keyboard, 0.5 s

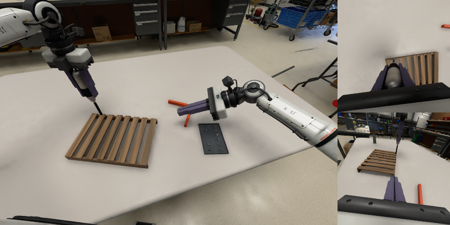R 51 410 374, -87 48 10, 11 0 99, 2. L -315 350 419, 3 100 -1, 99 -3 -10, 36. Base. Head 6 48. Camera 508, 0 74 67, 100 0 0

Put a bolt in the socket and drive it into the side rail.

R> x2 L> s1 x36
